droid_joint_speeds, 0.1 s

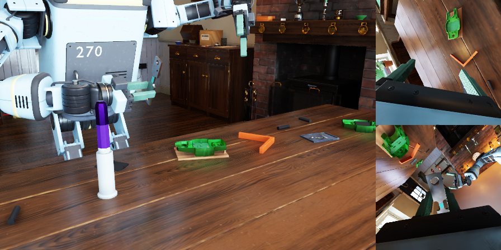R joints 70 43 -70 103 -27 35 -65, 449 -10 225, 0 100 0, -86 0 50, 32. L joints 37 100 -6 123 110 -54 69, 444 363 346, 49 -41 -77, -47 62 -63, 110. Torso joints 448. Base. Camera 1335 -494 405, -78 56 -28, 58 82 0

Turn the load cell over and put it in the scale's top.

[-0.07, -0.02, 0.00, -0.06, 0.01, 0.03, -0.05, 1.00, 0.09, -0.59, -0.43, -0.09, -0.45, 0.84, 0.74, 0.00, 0.017, 0.000, 0.000, 0.00]
